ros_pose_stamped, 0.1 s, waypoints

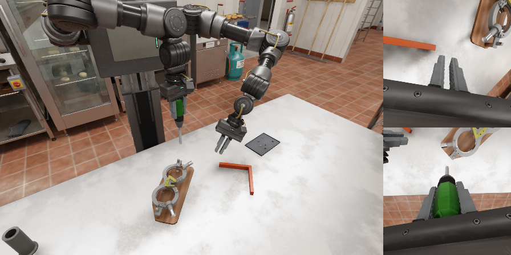R 427 63 256, 0 0 -100, 36 -93 0, 33. L 484 210 71, 10 -51 -86, -53 -76 39, 10. Base. Camera 1018 -119 642, -75 29 -59, 38 93 -2
right_pose: {position: {x: 0.4270, y: 0.0632, z: 0.2560}, orientation: {x: 0.983, y: 0.185, z: 0.002, w: 0.001}}
right_gripper: {position: 0.0328}
left_pose: {position: {x: 0.4843, y: 0.2105, z: 0.0705}, orientation: {x: 0.930, y: -0.252, z: 0.117, w: 0.242}}
left_gripper: {position: 0.0100}
base: {forward: 0.0000, left: 0.0000, turn_left: 0.000}

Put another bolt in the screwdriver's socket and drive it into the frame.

right_pose: {position: {x: 0.3935, y: 0.0796, z: 0.2645}, orientation: {x: 0.996, y: 0.087, z: -0.002, w: 0.003}}
right_gripper: {position: 0.0012}
left_pose: {position: {x: 0.4643, y: 0.3074, z: 0.0623}, orientation: {x: 0.977, y: -0.092, z: -0.044, w: 0.189}}
base: {forward: -0.0002, left: 0.0000, turn_left: 0.000}
